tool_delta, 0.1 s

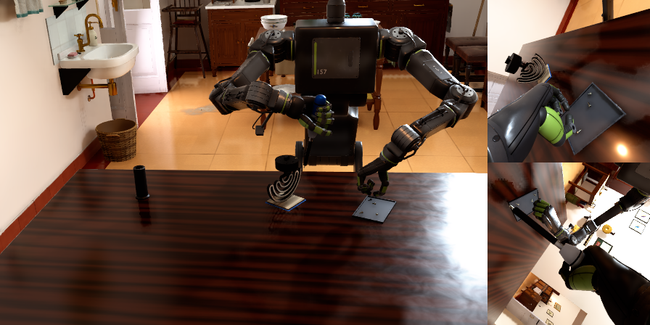R 223 514 1377, 66 28 -69, 67 18 72, 0, tips 35 63 103, 20 37 69, 5 36 69, -9 31 65, -21 30 63. L 367 781 1487, -2 98 -19, 80 -10 -60, 0, tips 17 -36 107, 18 -58 108, 6 -43 74, -10 -40 66, -21 -39 59. Base. Camera 828, -1 40 92, 100 4 0

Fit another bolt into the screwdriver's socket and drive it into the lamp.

R504514453489494492500t499502499i501507487m500509487r499511490l500510485 L500500500t500500500i500500500m500500500r500501500l501499499 B500500500
